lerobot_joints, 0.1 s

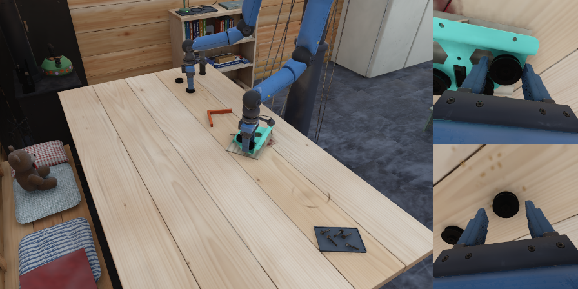R joints 23 3 76 0 -79 -4, 415 -360 45, 0 0 -100, 34 94 1, 64. L joints 12 5 74 0 -79 -66, 442 292 42, 0 0 -100, 81 58 0, 58. Torso joints 819. Base. Camera 1119 1223 891, -39 -70 -60, -88 48 1
{"right_j1.pos": 23.5, "right_j2.pos": 3.5, "right_j3.pos": 76.0, "right_j4.pos": 0.3, "right_j5.pos": -79.5, "right_j6.pos": -3.5, "right_grip.pos": 68, "left_j1.pos": 11.8, "left_j2.pos": 4.6, "left_j3.pos": 74.0, "left_j4.pos": -0.3, "left_j5.pos": -78.9, "left_j6.pos": -66.2, "left_grip.pos": 61, "t1.pos": 819.0, "forward.pos": 0.0, "left.pos": 0.0, "turn_left.pos": 0.0}

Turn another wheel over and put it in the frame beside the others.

{"right_j1.pos": 23.4, "right_j2.pos": 4.5, "right_j3.pos": 71.4, "right_j4.pos": 0.3, "right_j5.pos": -75.9, "right_j6.pos": -3.5, "right_grip.pos": 68, "left_j1.pos": 11.8, "left_j2.pos": 4.6, "left_j3.pos": 74.0, "left_j4.pos": -0.3, "left_j5.pos": -78.9, "left_j6.pos": -66.2, "left_grip.pos": 61, "t1.pos": 819.0, "forward.pos": 0.0, "left.pos": 0.1, "turn_left.pos": 0.0}
